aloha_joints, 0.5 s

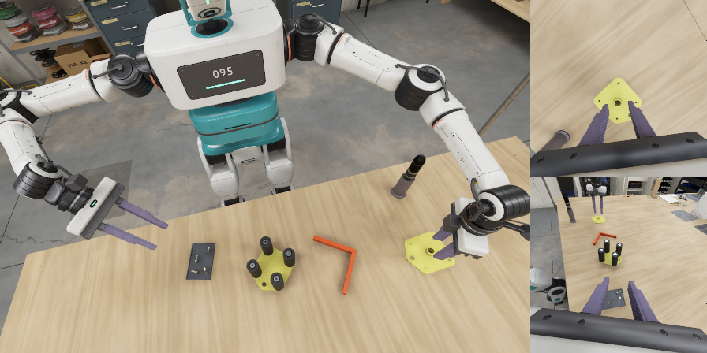R joints 55 88 -56 121 -66 51 -38, 431 -245 239, 34 62 -70, 87 -48 0, 44. L joints 78 45 -88 44 -91 79 -120, 571 472 65, 0 0 -100, 87 -49 0, 44. Torso joints 364. Base. Camera 712 31 799, -56 2 -83, 19 98 -11
[1.355, 0.788, -1.528, 0.770, -1.595, 1.386, -2.098, 0.35, 0.957, 1.540, -0.975, 2.114, -1.147, 0.891, -0.659, 0.34, 0.364, 0.000, 0.000, 0.000]

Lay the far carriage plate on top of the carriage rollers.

[1.288, 0.759, -1.526, 0.716, -1.589, 1.319, -2.125, 0.35, 0.958, 1.538, -0.974, 2.113, -1.149, 0.895, -0.655, 0.34, 0.364, 0.000, 0.000, 0.000]
